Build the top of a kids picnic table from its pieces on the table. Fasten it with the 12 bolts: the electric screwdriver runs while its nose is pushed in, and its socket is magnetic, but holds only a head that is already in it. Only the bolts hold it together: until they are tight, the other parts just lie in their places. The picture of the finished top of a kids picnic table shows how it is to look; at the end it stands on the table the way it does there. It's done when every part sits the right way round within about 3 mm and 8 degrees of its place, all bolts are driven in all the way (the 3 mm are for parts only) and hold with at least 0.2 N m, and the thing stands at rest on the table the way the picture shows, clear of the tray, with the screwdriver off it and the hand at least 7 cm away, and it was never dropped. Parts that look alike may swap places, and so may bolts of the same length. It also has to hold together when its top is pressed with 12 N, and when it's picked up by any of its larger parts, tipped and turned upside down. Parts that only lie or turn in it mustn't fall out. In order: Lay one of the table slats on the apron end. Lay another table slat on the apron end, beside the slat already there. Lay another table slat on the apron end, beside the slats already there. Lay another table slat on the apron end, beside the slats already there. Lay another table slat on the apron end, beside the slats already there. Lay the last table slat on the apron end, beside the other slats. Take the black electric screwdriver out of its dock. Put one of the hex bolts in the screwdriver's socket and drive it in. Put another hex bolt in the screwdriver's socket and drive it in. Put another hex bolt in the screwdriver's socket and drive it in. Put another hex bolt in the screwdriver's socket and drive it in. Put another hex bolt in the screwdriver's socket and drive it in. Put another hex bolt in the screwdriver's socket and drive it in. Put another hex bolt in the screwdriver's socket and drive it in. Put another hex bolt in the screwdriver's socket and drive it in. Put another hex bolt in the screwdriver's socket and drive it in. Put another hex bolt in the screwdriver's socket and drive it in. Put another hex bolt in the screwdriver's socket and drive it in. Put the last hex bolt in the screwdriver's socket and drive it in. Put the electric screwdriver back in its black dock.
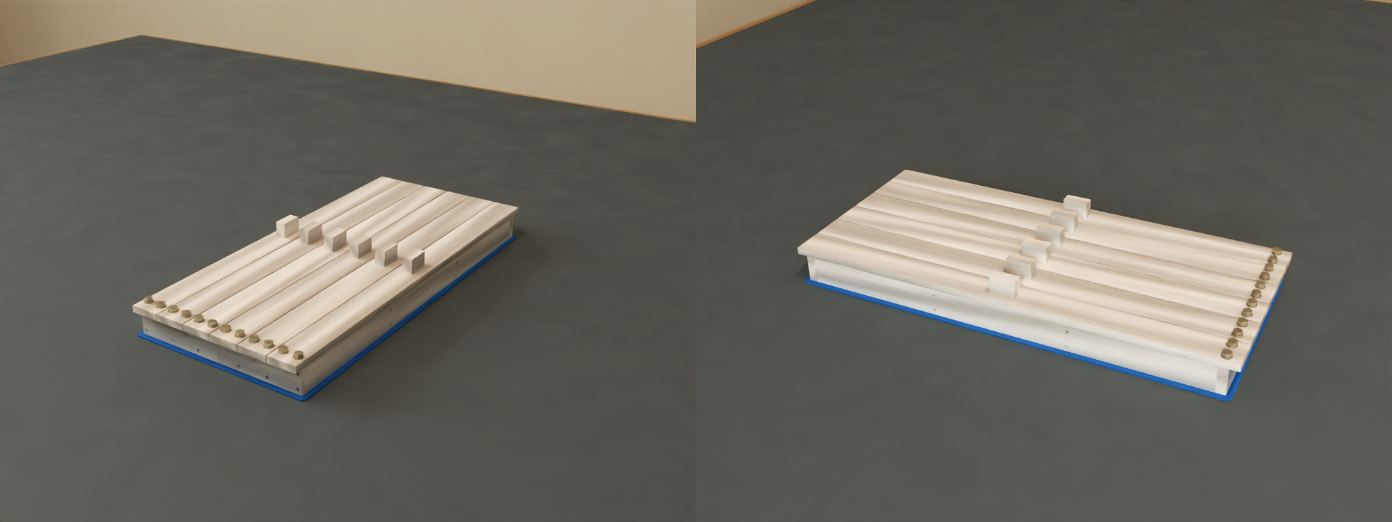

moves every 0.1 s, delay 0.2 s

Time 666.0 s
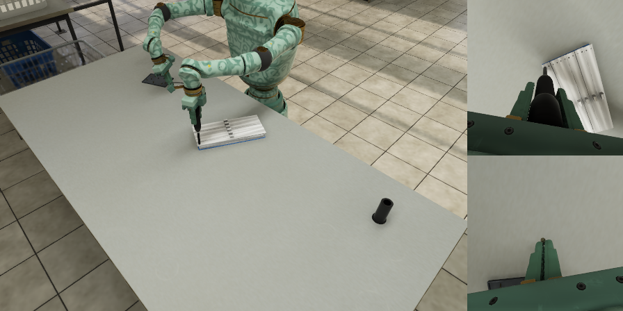C545 R422731605538592486467499406002e407669684 L461706506504600498539500592034e525658539

R526490448487514475500 L500504500
R526491449487514476500
R523492454487513478500
R518493464489510483500
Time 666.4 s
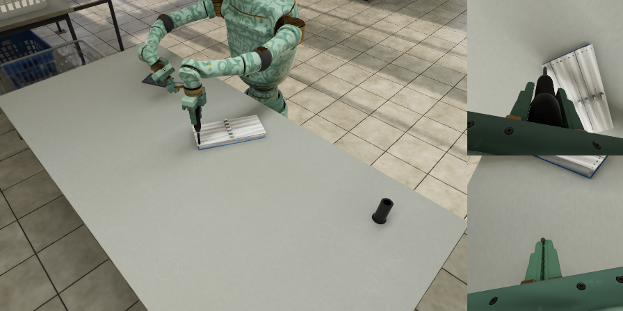C545 R431727586560571465451499413002e409678677 L461706506504600498539500592034e525658539

R511495477492507489500 L500504501
R506497488495505494500
R502500496 L501504501
hold
